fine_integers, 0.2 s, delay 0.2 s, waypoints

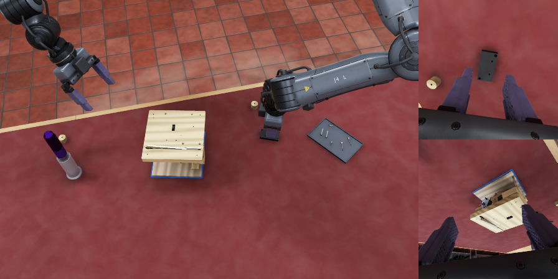R 401 -221 234, 0 51 -86, -100 0 0, 94. L 185 224 75, -14 -5 -99, 96 25 -15, 46. Base. Camera 874 406 1078, -47 -28 -84, -46 89 -4
40076,-22082,23412,-19141,19193,5323,9400,18489,22390,7531,-18650,-24130,1895,4570,0,0,0

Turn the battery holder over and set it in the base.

40069,-22036,23385,-19137,19188,5328,9400,18306,22258,6932,-18577,-24068,1904,4050,-1,6,0
